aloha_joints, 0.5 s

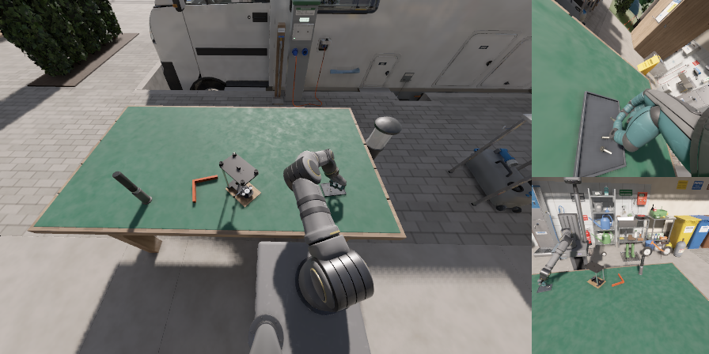R joints -19 81 -48 72 19 57 103, 492 -185 25, -2 2 -100, -47 -88 0, 0, tips 15 33 91, 16 44 92, 6 36 58. Torso joints 598. Base. Head 1 55. Camera 12 160 799, 57 1 -82, 2 -100 0
[-0.328, 1.407, -0.839, 1.250, 0.327, 0.987, 1.793, 0.00, 0.015, 0.033, 0.091, 0.016, 0.044, 0.092, 0.006, 0.036, 0.058, 0.598, 0.000, 0.000, 0.000, 0.019, 0.958]

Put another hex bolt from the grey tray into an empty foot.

[-0.334, 1.344, -0.804, 1.143, 0.371, 1.368, 1.919, 0.00, 0.015, 0.035, 0.090, 0.016, 0.042, 0.091, 0.006, 0.036, 0.059, 0.597, 0.000, 0.000, 0.000, 0.018, 0.959]
